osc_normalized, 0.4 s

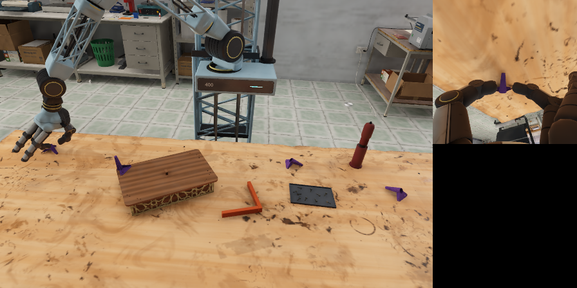R 460 -649 47, -2 -27 -96, 85 -51 12, 28, tips 0 -27 158, 30 124 157, 0 24 160, -30 124 157. Camera 1359 60 702, -83 -6 -56, -8 100 2

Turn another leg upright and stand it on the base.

[-0.016, -0.043, -0.099, 0.000, 0.000, 0.000, 0.65, 0.000, 0.006, 0.000, 0.000, 0.000, 0.000, 0.000, 0.000, 0.000, 0.000, 0.000, 0.000]
